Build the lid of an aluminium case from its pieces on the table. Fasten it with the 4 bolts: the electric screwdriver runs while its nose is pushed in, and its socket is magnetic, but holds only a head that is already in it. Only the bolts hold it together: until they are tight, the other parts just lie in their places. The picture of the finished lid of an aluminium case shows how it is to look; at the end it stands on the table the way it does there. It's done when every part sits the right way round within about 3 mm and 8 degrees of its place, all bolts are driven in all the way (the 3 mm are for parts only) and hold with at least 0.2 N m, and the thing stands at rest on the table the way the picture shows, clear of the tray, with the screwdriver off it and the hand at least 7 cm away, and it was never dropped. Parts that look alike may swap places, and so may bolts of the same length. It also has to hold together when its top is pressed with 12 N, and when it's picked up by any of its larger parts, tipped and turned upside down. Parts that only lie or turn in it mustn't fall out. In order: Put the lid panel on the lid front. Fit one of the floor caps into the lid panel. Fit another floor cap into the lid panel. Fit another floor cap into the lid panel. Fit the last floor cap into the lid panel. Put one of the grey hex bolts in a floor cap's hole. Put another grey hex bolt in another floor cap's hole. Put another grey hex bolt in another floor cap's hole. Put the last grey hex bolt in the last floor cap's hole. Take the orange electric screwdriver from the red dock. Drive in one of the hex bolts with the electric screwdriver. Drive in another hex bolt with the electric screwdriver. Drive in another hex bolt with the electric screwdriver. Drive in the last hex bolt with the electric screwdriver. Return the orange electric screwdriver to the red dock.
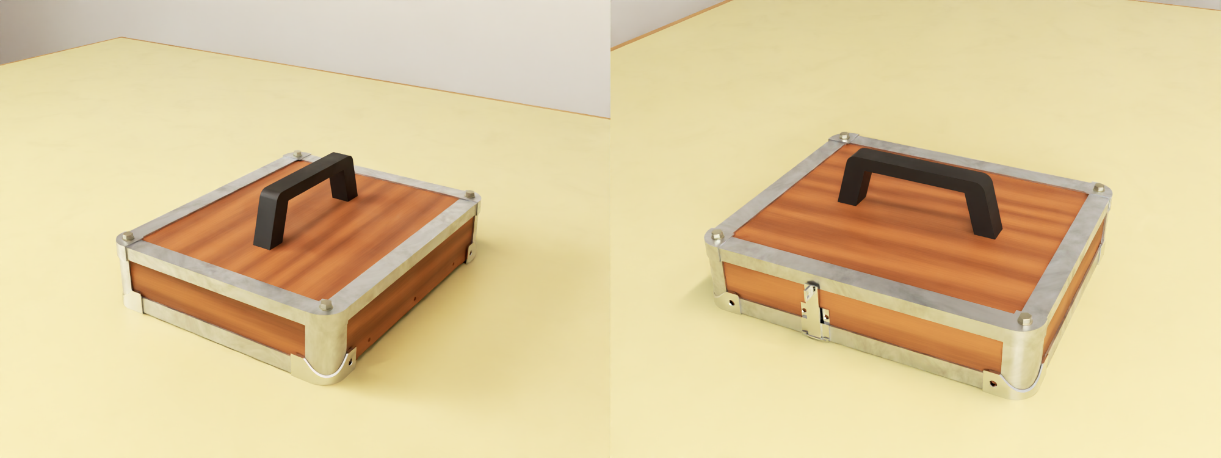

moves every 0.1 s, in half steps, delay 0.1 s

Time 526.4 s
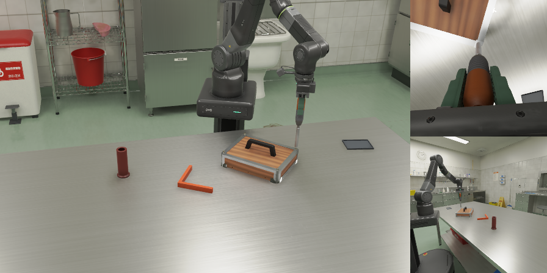C528 R587694674501600500516500599030e555580741

R451480533
R434482543
R421486549
R412490552
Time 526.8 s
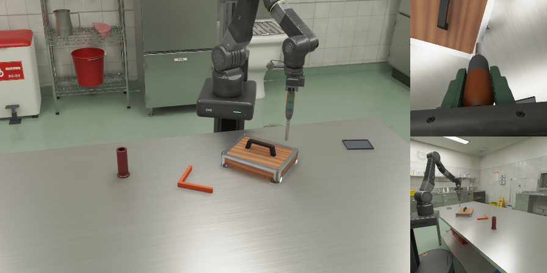C528 R577691680501600500517500599030e549576746

R408490553
R408490553499500501500
R411494550
R417498548
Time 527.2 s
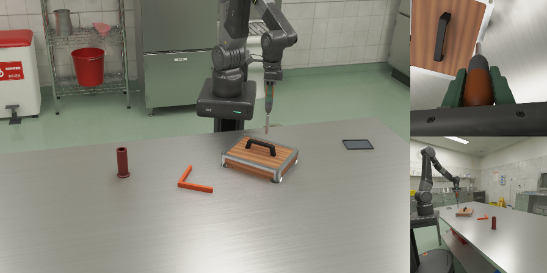C528 R558689692501600499517501599030e538571757

R421498544
R431498540
R447504534
R466510525
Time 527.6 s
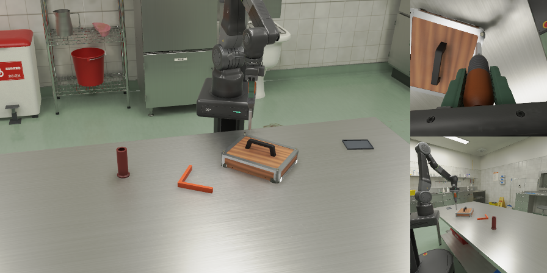C528 R541690701501600499517501599030e529568768

R484512512
R494508502
R499504501
hold
